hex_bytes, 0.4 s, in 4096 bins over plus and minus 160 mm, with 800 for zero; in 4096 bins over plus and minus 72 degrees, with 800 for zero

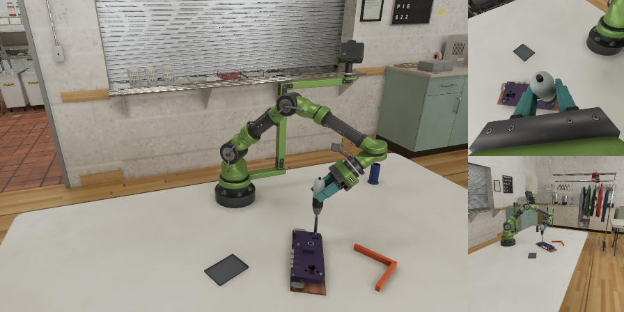R 256 540 917, -76 65 -3, -4 1 100, 38. Camera 725, -1 40 91, 100 2 0

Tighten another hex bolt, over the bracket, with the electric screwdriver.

86E7CD7EC8137FF7EAB5C
